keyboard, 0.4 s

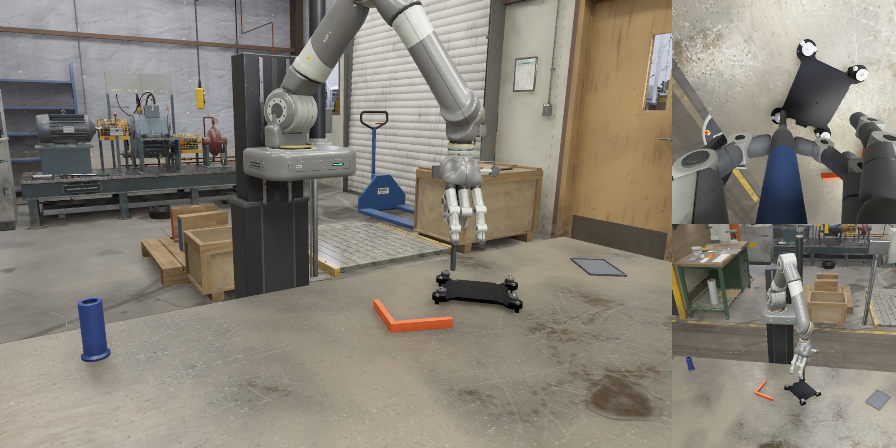R 295 272 1172, 0 100 0, 7 0 -100, 22, tips 0 -26 157, 30 94 176, 0 20 160, -30 94 176. Base. Camera 426, 0 22 98, 100 0 0

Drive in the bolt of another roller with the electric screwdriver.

> f2 x15
